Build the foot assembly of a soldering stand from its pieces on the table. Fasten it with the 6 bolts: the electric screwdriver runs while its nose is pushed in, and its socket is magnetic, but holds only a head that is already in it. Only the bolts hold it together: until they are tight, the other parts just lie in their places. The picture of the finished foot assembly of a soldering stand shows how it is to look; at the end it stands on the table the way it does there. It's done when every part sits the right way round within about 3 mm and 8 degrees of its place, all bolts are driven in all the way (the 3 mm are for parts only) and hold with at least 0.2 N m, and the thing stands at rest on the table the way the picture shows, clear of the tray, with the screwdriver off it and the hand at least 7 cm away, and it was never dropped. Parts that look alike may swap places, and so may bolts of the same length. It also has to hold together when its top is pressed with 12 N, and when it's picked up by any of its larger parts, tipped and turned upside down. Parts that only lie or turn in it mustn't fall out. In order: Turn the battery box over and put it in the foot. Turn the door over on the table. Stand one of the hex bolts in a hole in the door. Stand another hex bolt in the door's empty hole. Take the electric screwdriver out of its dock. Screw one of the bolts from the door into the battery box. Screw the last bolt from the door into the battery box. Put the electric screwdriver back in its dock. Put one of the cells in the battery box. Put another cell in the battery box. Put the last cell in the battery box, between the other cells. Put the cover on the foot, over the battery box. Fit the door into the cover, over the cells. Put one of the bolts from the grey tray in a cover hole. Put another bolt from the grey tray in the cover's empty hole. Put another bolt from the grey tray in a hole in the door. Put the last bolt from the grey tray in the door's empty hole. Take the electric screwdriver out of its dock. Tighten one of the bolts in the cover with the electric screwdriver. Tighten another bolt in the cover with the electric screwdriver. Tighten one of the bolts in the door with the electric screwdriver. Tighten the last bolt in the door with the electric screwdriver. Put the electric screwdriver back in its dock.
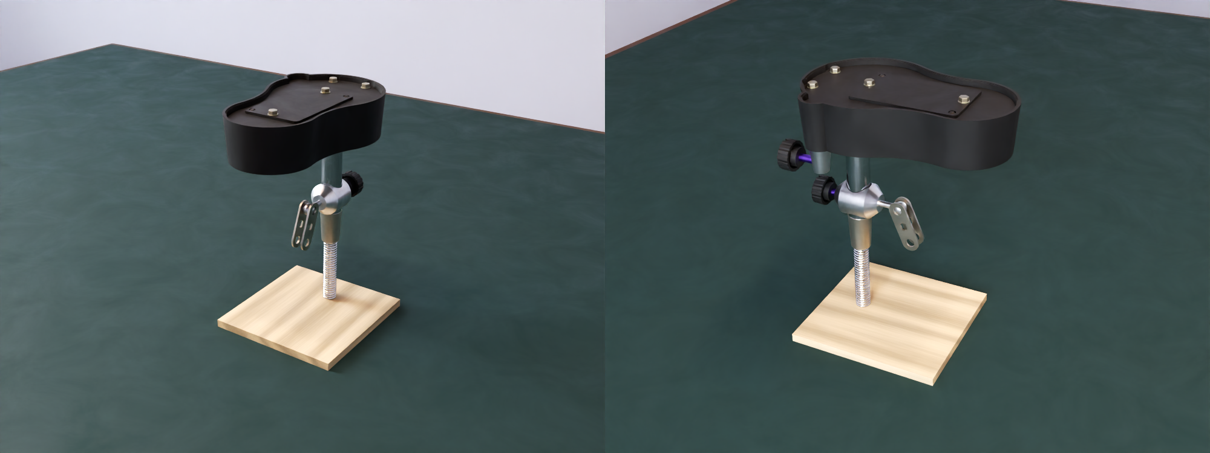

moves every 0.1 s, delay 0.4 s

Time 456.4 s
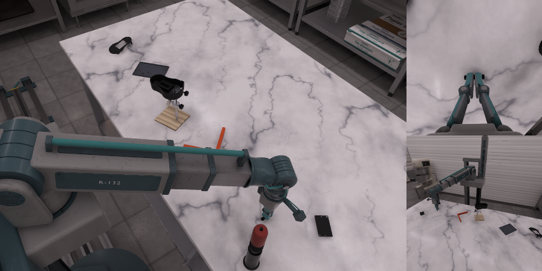C550 R547736373499600502428501431003e523670369

R500499499500500500503
R500496500
R499494501500500500520
R499492501
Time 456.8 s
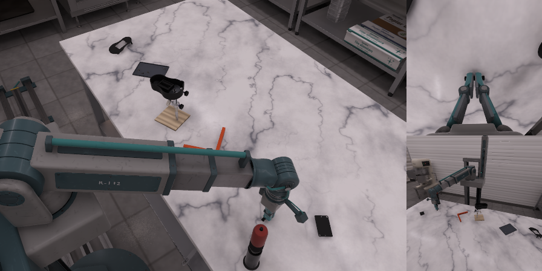C550 R548736372499600502428501431003e524671368

R498492502500500500526
R498492502
R497492503500500500521
R498494502
